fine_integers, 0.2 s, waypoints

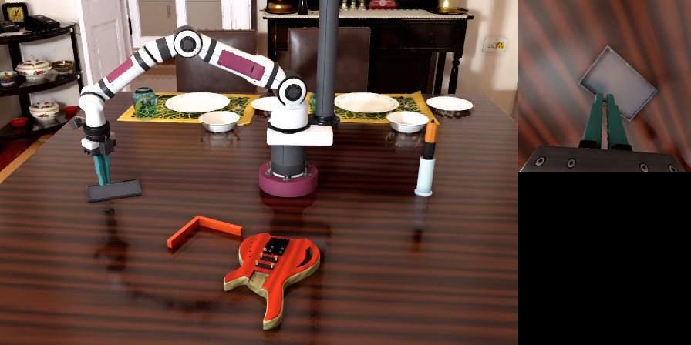R 102 -508 814, -12 -4 -99, -82 57 8, 6. Camera 1430 4 1467, -90 -6 -42, -6 100 -1
10177,-50843,81380,14077,-26677,-325,624

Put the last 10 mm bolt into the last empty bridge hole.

13693,-47062,82333,13768,-25573,-341,396
